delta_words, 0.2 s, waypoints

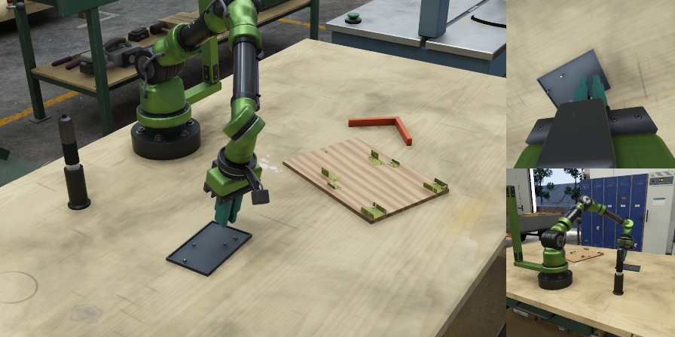R -66 692 1072, -19 96 21, 75 0 66, 11. Camera 1503, -1 48 88, 100 2 0

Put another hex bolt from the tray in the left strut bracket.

R right 11 down 7 near 2 tipnear 1 cw 1 tipright 1
